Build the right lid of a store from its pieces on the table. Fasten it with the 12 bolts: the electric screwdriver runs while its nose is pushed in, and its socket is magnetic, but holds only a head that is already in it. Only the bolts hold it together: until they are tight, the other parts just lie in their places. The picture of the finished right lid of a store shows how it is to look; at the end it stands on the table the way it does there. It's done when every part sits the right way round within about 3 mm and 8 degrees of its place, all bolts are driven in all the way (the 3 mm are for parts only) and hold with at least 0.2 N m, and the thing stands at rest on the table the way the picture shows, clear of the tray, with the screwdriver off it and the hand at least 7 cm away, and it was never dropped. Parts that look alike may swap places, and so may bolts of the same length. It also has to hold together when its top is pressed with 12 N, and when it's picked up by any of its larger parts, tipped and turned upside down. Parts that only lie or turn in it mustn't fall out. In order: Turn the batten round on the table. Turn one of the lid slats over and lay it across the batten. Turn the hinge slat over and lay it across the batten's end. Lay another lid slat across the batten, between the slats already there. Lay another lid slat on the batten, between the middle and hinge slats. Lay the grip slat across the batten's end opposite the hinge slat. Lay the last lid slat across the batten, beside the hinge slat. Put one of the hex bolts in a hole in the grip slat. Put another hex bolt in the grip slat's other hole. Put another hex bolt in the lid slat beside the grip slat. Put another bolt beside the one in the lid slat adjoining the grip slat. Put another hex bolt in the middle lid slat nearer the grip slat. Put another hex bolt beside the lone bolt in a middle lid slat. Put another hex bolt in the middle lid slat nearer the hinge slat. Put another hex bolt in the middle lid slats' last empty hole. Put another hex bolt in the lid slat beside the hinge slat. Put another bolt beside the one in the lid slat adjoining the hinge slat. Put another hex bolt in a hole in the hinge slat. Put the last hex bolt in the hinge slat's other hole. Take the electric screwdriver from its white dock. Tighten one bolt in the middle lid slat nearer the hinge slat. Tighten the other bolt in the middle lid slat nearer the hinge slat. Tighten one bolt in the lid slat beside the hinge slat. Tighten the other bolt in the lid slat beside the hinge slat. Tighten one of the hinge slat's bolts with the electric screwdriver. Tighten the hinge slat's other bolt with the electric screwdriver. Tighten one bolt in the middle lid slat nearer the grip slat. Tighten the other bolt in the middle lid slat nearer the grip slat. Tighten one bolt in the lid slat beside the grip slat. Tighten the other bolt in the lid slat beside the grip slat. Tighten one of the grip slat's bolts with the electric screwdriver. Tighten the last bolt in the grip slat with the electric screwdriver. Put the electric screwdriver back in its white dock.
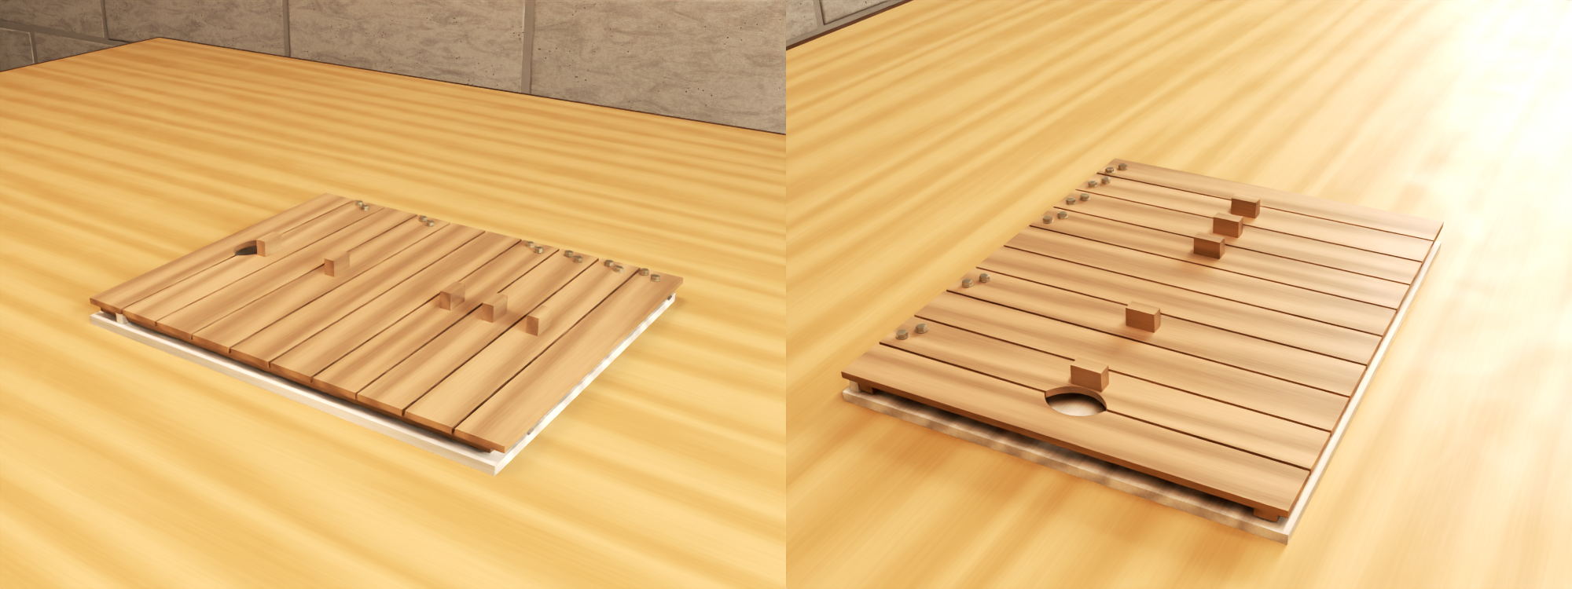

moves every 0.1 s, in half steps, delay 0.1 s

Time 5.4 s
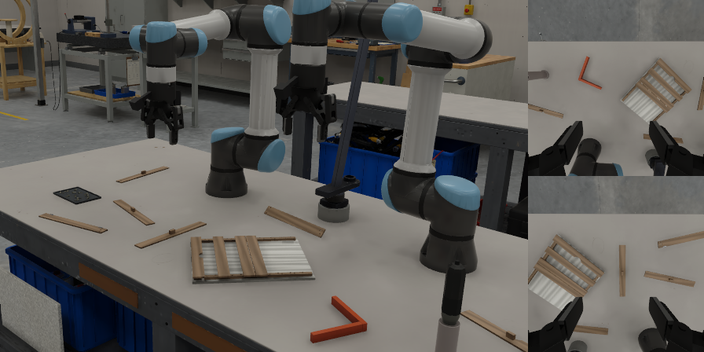C517 R437599654499600500425499566085 L526576580499600499425500566085

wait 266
R507504498500498500500
R516510494500494500490
R535520486500486500500
R555530479500478500500
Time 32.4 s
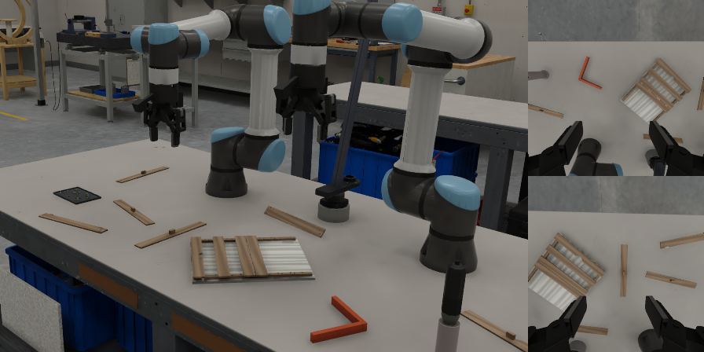C517 R441601652499600500421499562075 L526576580499600499425500566085

R569540474500474500500
R573546473500472500500
R573550472498470499500
R573552473498470499500
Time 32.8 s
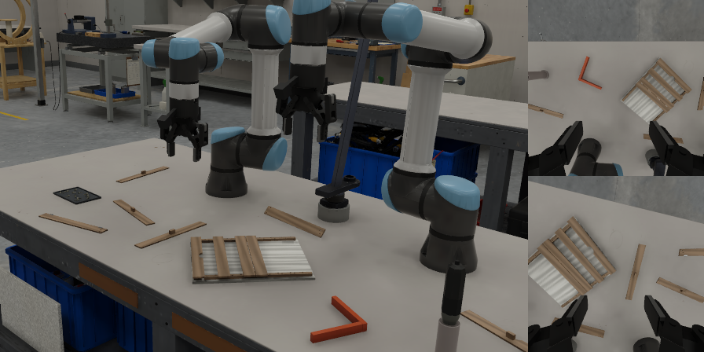C517 R454609647499600501412499547075 L526576580499600499425500566085

R571554473498472499500
R571560473500472500500
R569562472501472498500
R569564474499472498500
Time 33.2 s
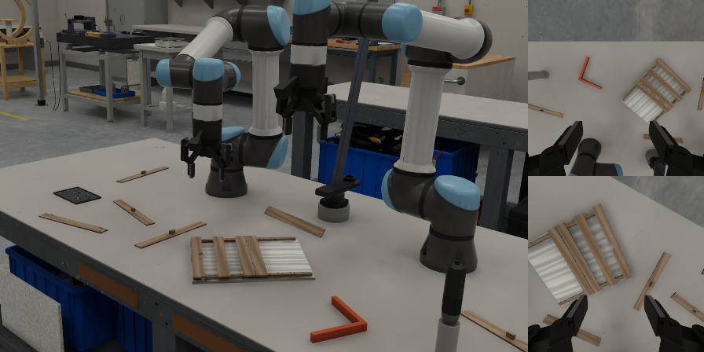C517 R471623640498600501403498524075 L526576580499600499425500566085

R569570474498474499500
R567570474498474499500
R565572473499474498500
R562570477498476499500
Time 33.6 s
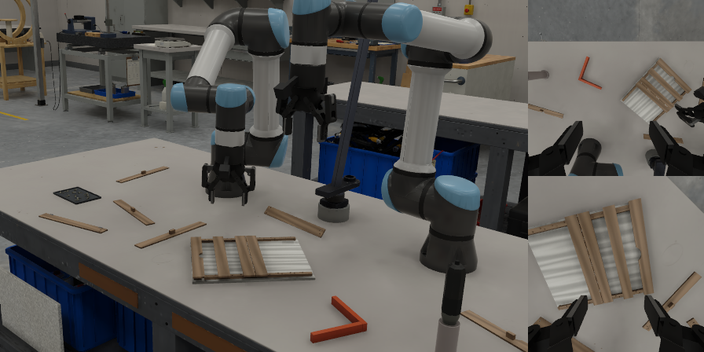C517 R484636635499600501400499506075 L526576580499600499425500566085

R557568480498478499500
R553562481498480499500
R541550484499484498500
R526532488499490498500
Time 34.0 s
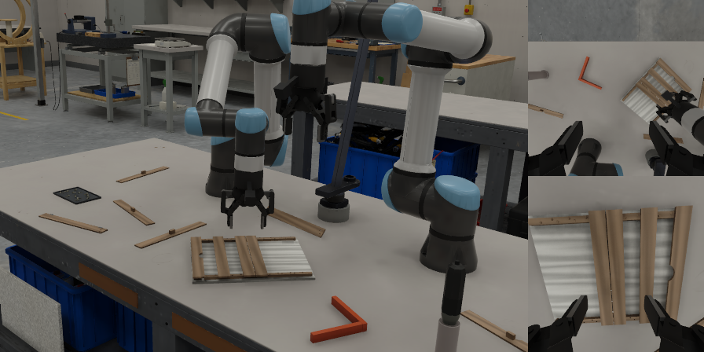C517 R497652630499600500401499489075 L526576580499600499425500566085

R512516493498494499500
hold
R500500500
hold
hold
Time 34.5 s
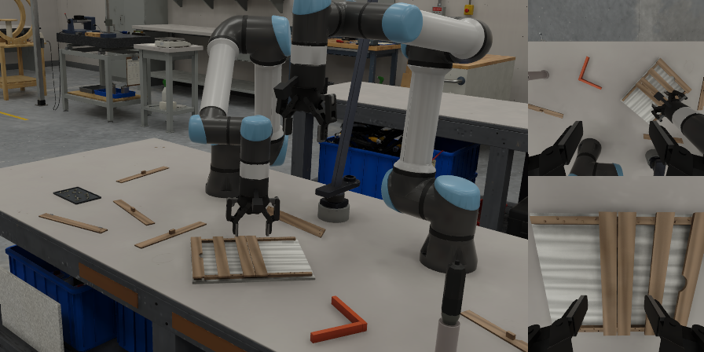C517 R499654629499600500401499487075 L526576580499600499425500566085

hold
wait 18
R500504500
R499512502
R498526501501500498500
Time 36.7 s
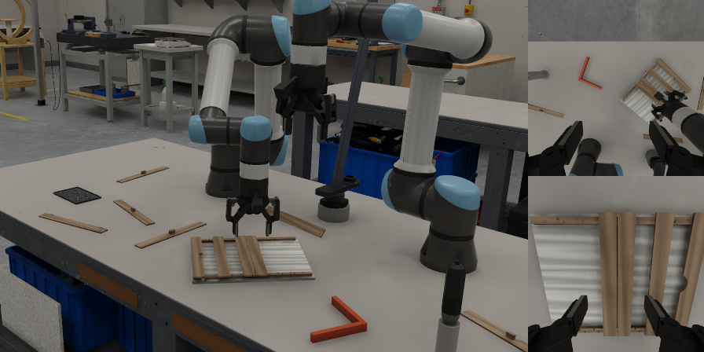C517 R499655629499600500401499487075 L526576580499600499425500566085

R498538501
R498544501
R497546503
R498538501
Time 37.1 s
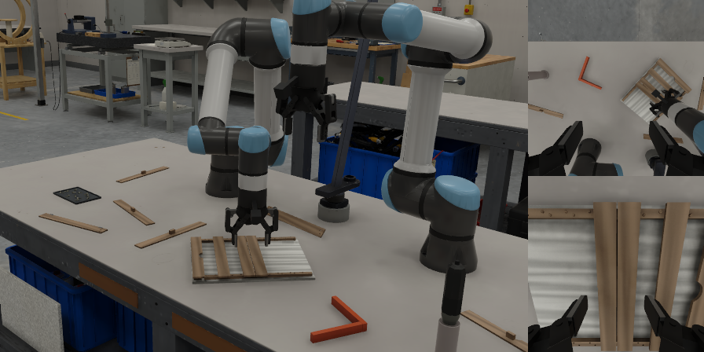C517 R498663629500600500401500487075 L526576580499600499425500566085

R499528502
R499518502
R500512500
hold
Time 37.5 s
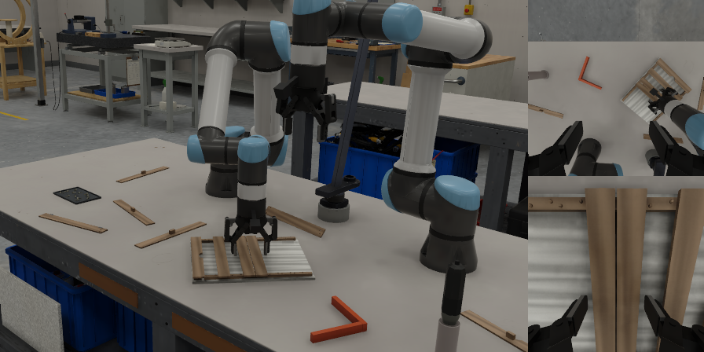C517 R498668630500600500401500487075 L526576580499600499425500566085

hold
R499500502501500498460
R499500502501500498460
R500500500500500500460
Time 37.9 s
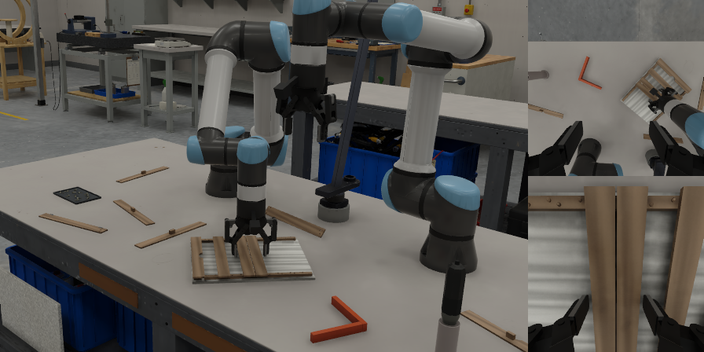C517 R498668630500600500401500487061 L526576580499600499425500566085

R501502498500500500490
R501500498500500500490
R501500498500500500490
hold
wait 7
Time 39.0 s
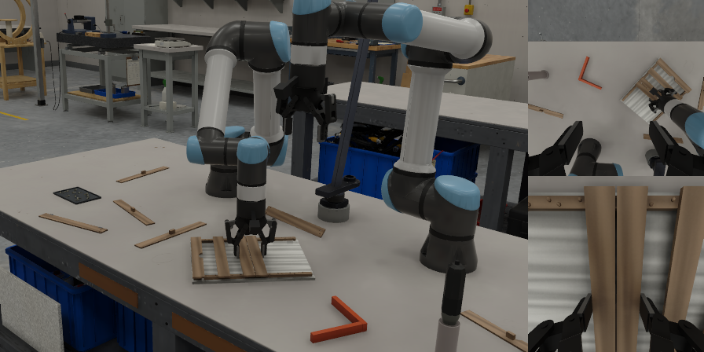C517 R498668630500600500401500487059 L526576580499600499425500566085

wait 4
R500492500
R500482500
R500470500500502500500
R501460498500506500500
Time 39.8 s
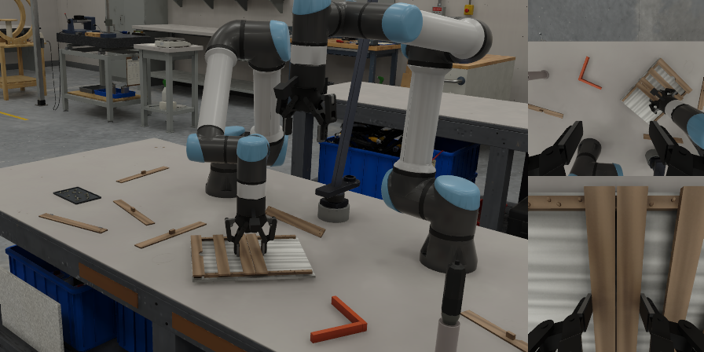C517 R498665630501600500401501487059 L526576580499600499425500566085

R501460498500518500500
R501470498499530502500
R502484501499544502500
R502492501500552500500
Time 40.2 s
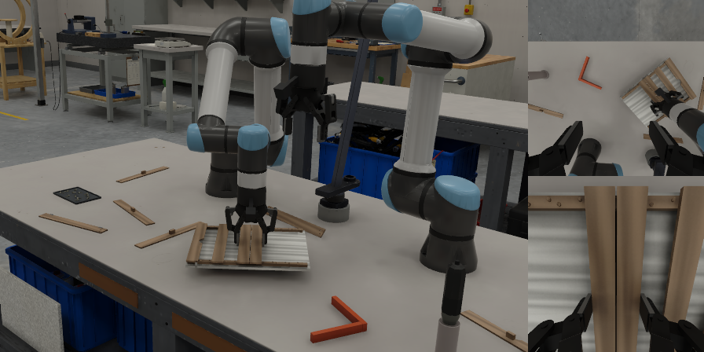C517 R498659630500600499401500510059 L526576580499600499425500566085

R500496500500556500500
R501496498500556500500
R501496498500556500500
R500496500500556500500
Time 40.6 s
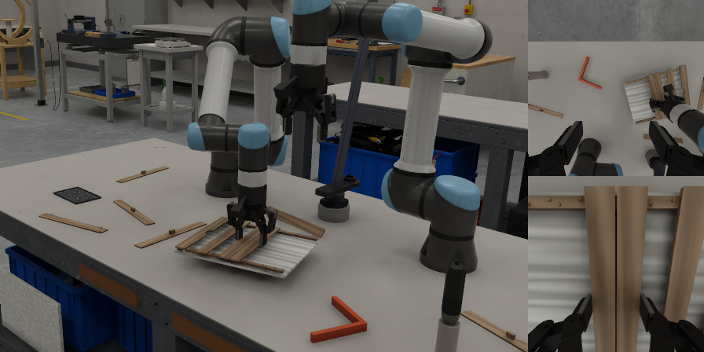C517 R498659630500600499415501552059 L526576580499600499425500566085

R500498500500556500500
R500498500500558500500
R500498500500558500500
R501498498500556500500
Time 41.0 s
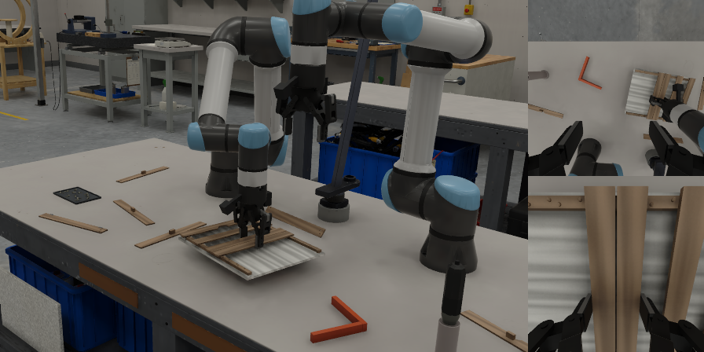C517 R498659630500600499441501581059 L526576580499600499425500566085

R501498498500556500500
R500498500500558500500
R500498500500558500500
R502498501500558500500
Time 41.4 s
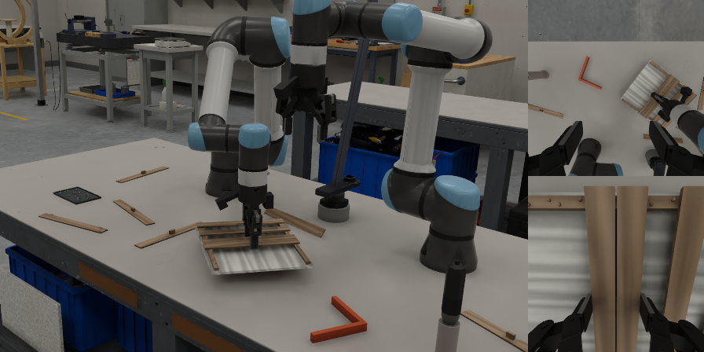C517 R499659629500600498482502598059 L526576580499600499425500566085

R502498501502558501500
R501500498502554501500
R501506498500544500500
R500512500500532500500
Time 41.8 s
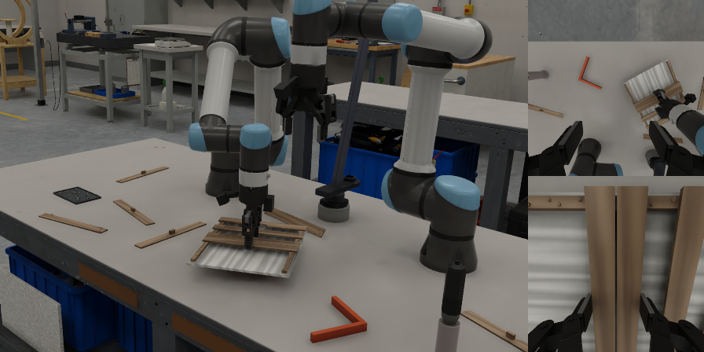C517 R499660629499600499529502596059 L526576580499600499425500566085

R499522502500518500500
R500526500500508500500
R500526500
R500522500
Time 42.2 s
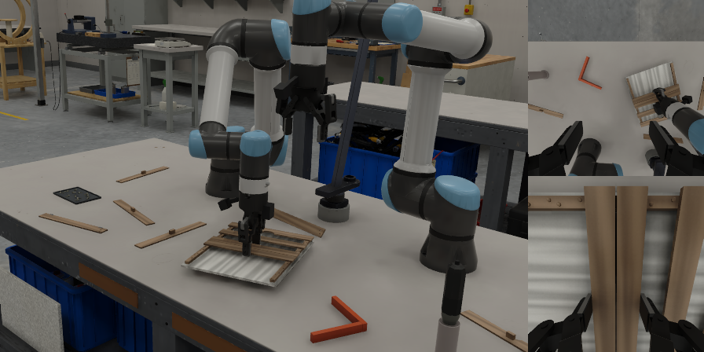C517 R499665629499600499537502593059 L526576580499600499425500566085

R500516500500500500500
R500508500500502500500
R500504500
R500502500
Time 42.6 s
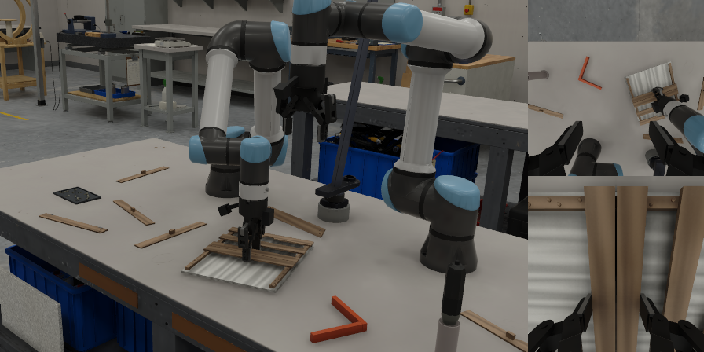C517 R499668629499600499537501593059 L526576580499600499425500566085

R500502500
hold
hold
hold
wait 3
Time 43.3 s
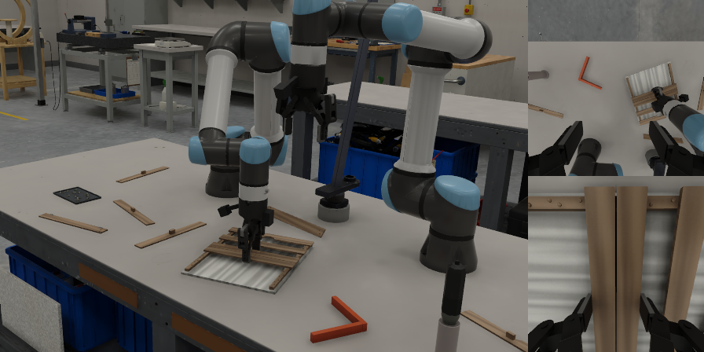C517 R499668629499600499538501593059 L526576580499600499425500566085

hold
hold
hold
hold
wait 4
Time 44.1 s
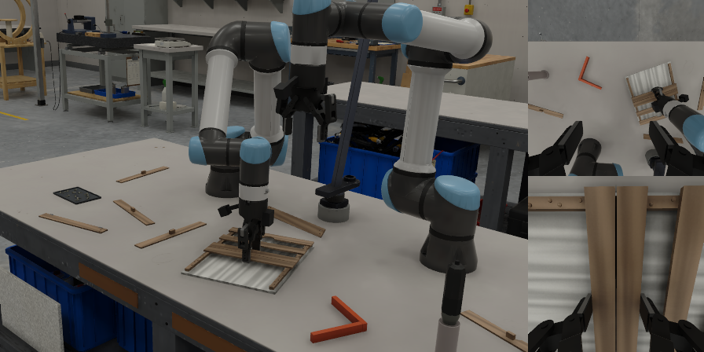C517 R499668629499600499538502593059 L526576580499600499425500566085

hold
hold
hold
hold
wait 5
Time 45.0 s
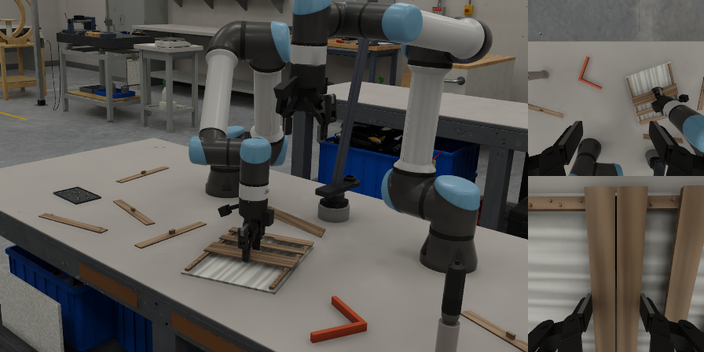C517 R499669629499600499538502593059 L526576580499600499425500566085

hold
hold
hold
hold
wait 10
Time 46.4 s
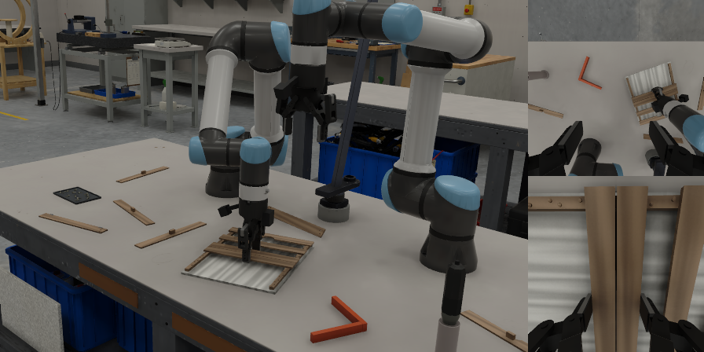C517 R499669629499600499538502593059 L526576580499600499425500566085

hold
hold
hold
hold
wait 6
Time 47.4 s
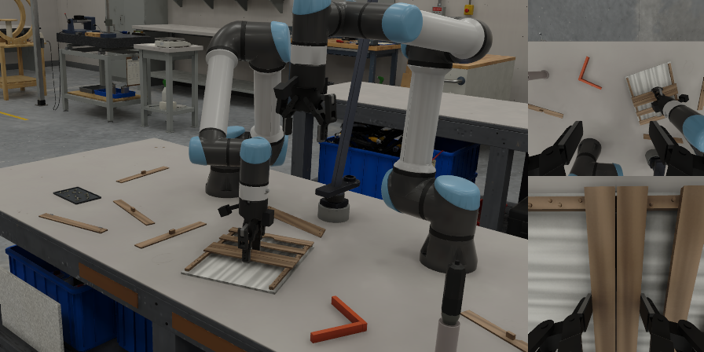C517 R499669629499600499538502593059 L526576580499600499425500566085

hold
hold
hold
hold
hold
R500498500
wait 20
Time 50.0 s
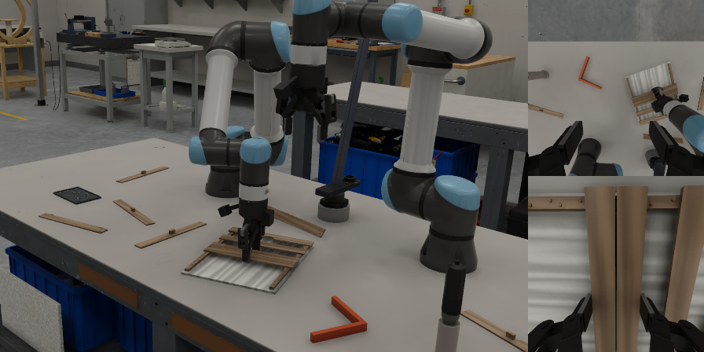C517 R499668629499600498538502593059 L526576580499600499425500566085

hold
hold
hold
hold
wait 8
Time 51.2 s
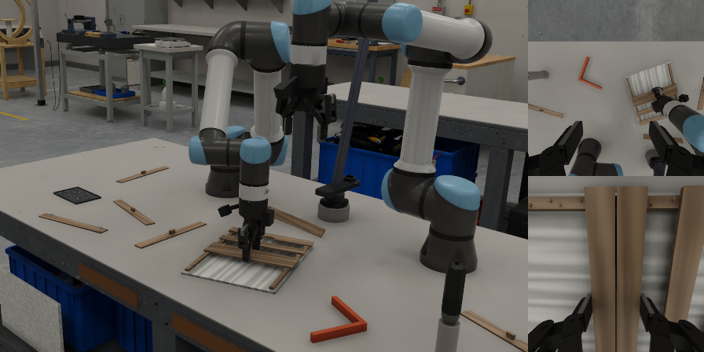C517 R499668629499600498538502593059 L526576580499600499425500566085

hold
hold
hold
hold
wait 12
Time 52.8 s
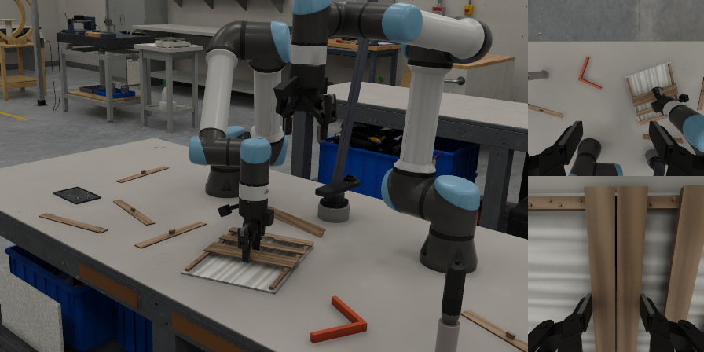C517 R499669629499600499538502593059 L526576580499600499425500566085

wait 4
R500500500500500500515
hold
hold
hold
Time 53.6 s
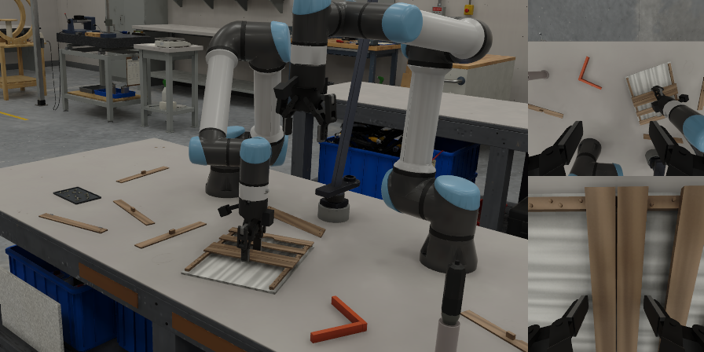C517 R499668629499600498538502593075 L526576580499600499425500566085

R500496500
R500486500
R501470504
R499454510500498500500
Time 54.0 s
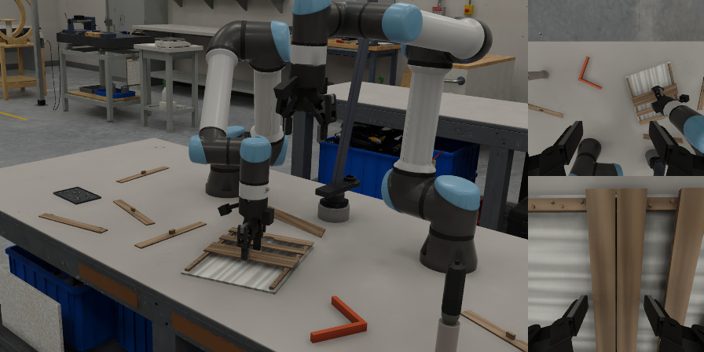C517 R499666629499600498538502593075 L526576580499600499425500566085

R498444524501490502460
R497444543502480507460
R498450564502472509460
R496456580504464509477
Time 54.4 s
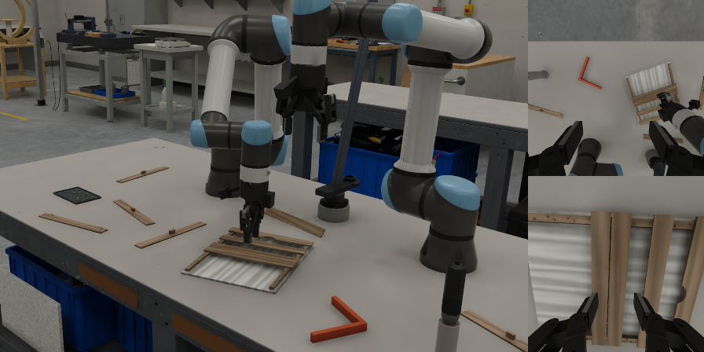C517 R498655636496600498528503596035 L526576580499600499425500566085

R496458588505460512500
R497460592505456514500
R499464593505456514500
R501466593507454514500
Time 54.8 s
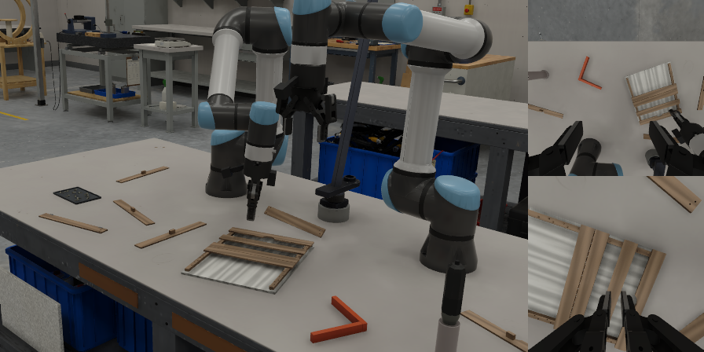C517 R498646655488599498497502600014 L526576580499600499425500566085

R501466593509450515500
R503466594510448517500
R503468592510446517500
R505472592510442517500
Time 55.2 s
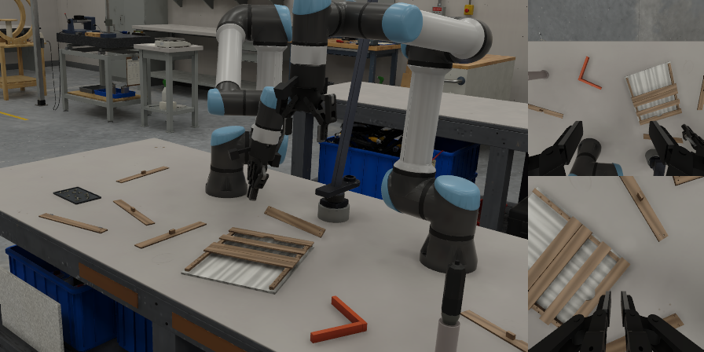C517 R498639676477597496461494592014 L526576580499600499425500566085

R509476591511440519500
R512480588511440521500
R514482580513438522500
R519488577514436524500
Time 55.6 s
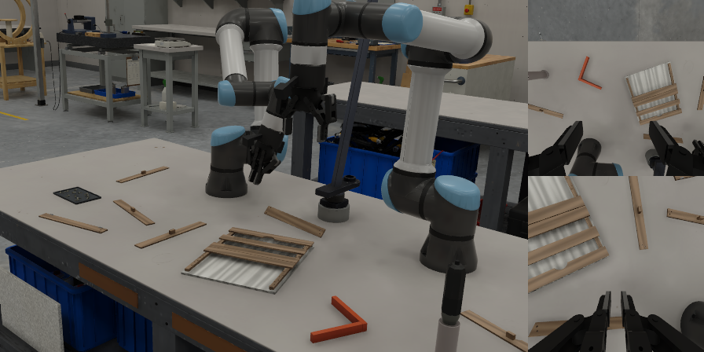C517 R500634693468594491430483570014 L526576580499600499425500566085

R524494568514436524500
R525498562514436526500
R527506555513436528500
R531512547513436528500
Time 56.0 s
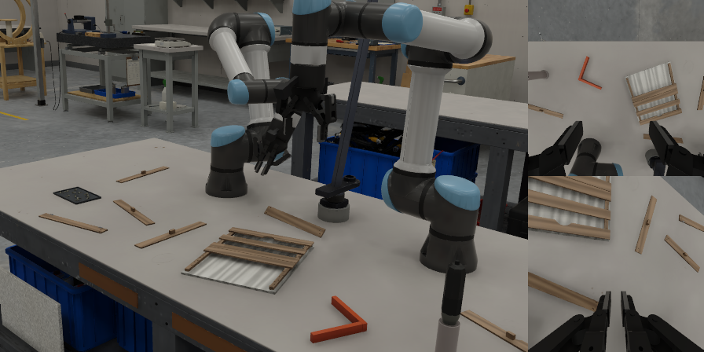C517 R505632708457589482411463528014 L526576580499600499425500566085

R534518536515438529500
R538526528515438531500
R540530521513440530500
R540532514513444528500
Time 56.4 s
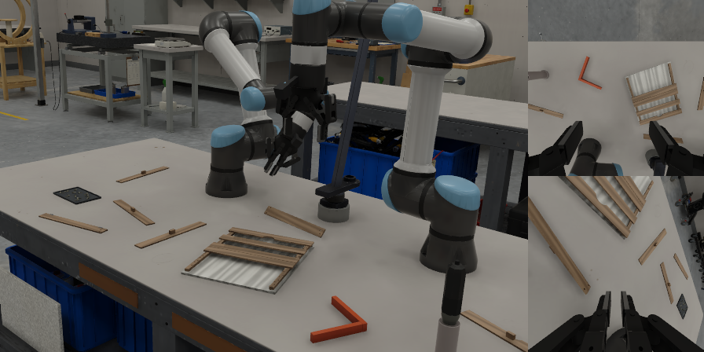C517 R514637717450579466423441476014 L526576580499600499425500566085

R533530509510456523500
R522522504507470514500
R513512499504484507500
R504504499501494502500
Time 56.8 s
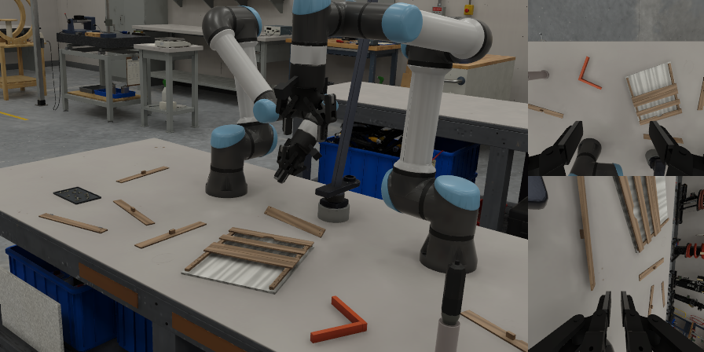C517 R520642718449574457443433453014 L526576580499600499425500566085

R502500501
hold
hold
hold
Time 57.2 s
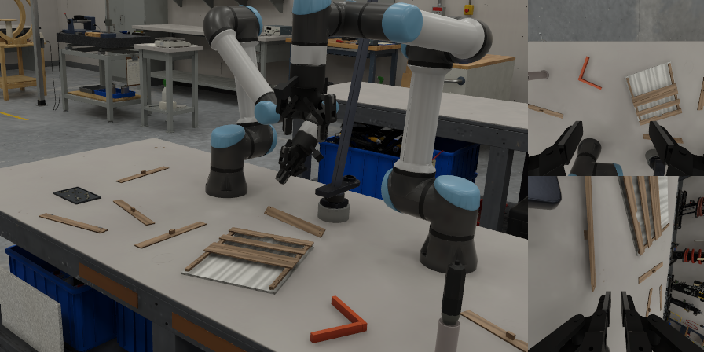C517 R520642718449574456445433451014 L526576580499600499425500566085

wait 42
R500506500
R498514499
R498526501
R497542503499500498500
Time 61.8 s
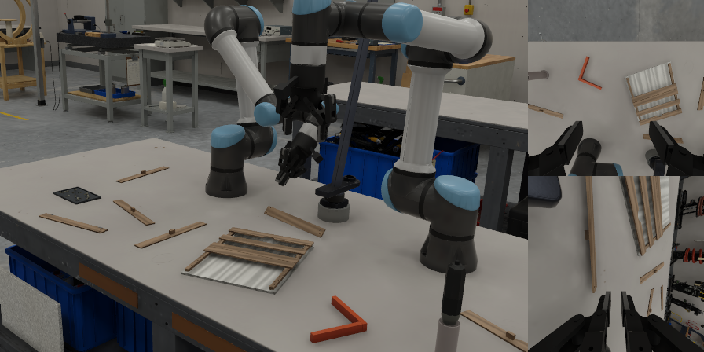C517 R520645718449574456445433451014 L526576580499600499425500566085

R497556503
R495564503
R494564500
R490560497499498498500
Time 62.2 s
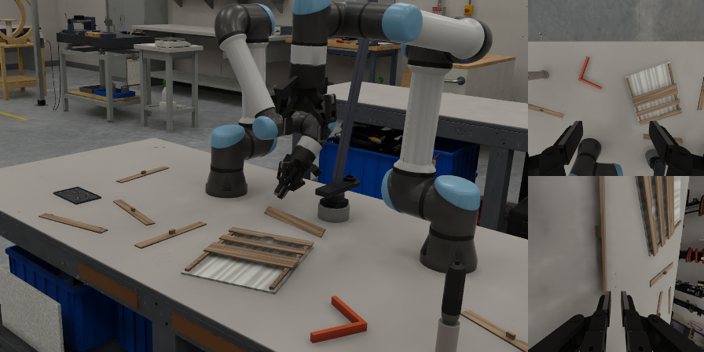C517 R519657719449574456444433451014 L526576580499600499425500566085

R489548493
R488534491
R490522491
R493512494
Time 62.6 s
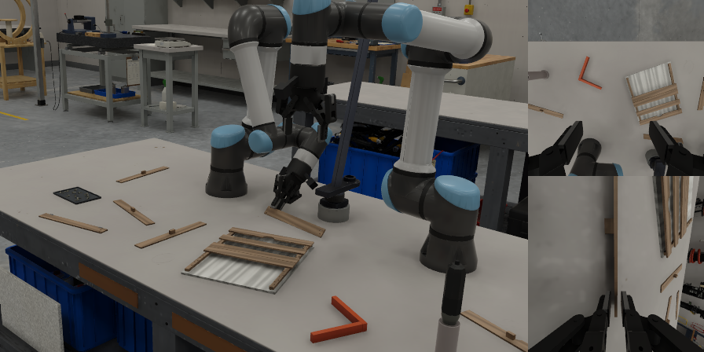C517 R517666717450574455444433451014 L526576580499600499425500566085

R497506497
hold
hold
hold
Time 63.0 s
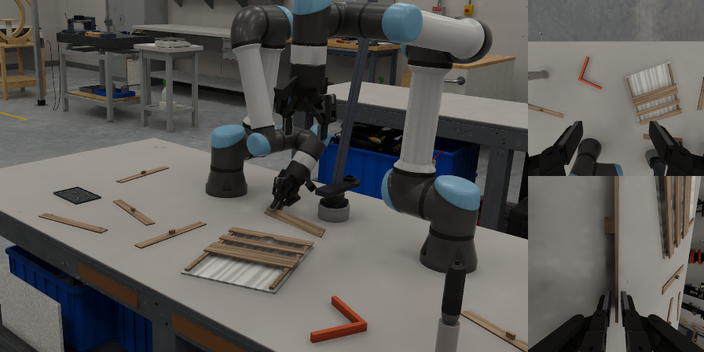C517 R516667717451574455444433451014 L526576580499600499425500566085

hold
hold
hold
R500500500500500500486
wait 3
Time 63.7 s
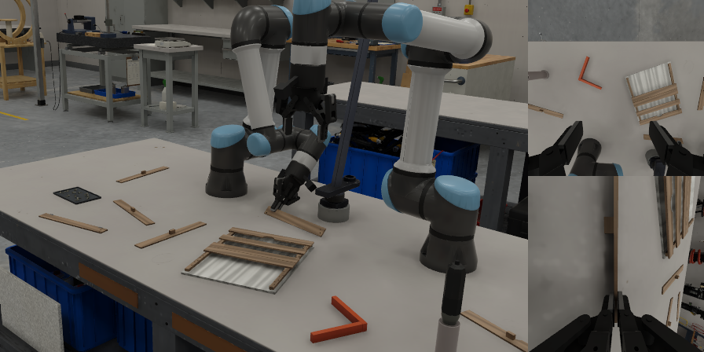C517 R516667717451574455444433451003 L526576580499600499425500566085

hold
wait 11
R500494500 L497502503501504502500
R500486500 L492506506500508506500
R498472499 L482516514501518513460
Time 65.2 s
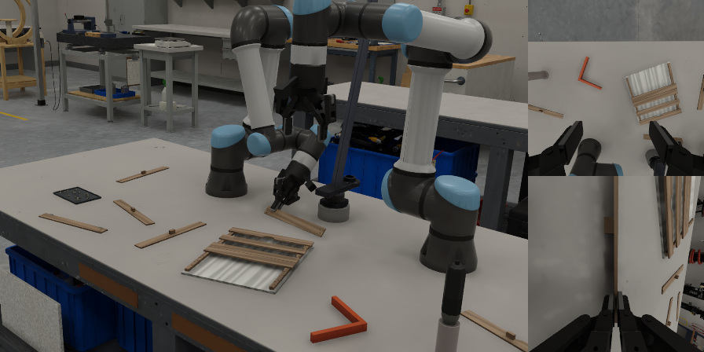C517 R516667717451574455444433451003 L526576580499600499426499567085

R498454499502502501500 L471526525505530522460
R495440497505506495500 L462536534505540530460
R486436490511514488500 L457544538501548535481
R474438481520522478500 L455552540498550539500
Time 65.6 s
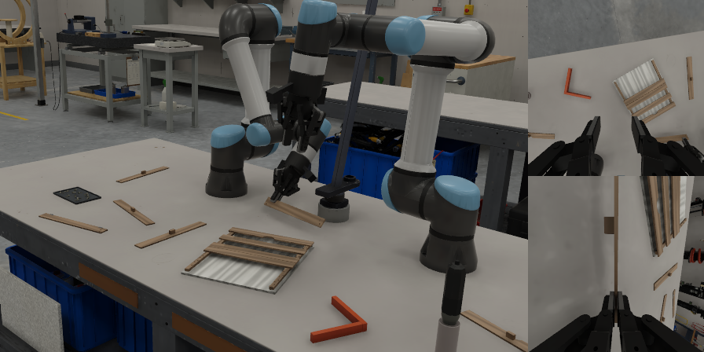C517 R515656716452577458441436451003 L519583586482598504446486583033

R464442470526530470500 L455556540496552540500
R459446458528536462500 L455562540493552542500
R460452448528538458500 L457566538491550543500
R460454438526538455500 L457572538489548543500
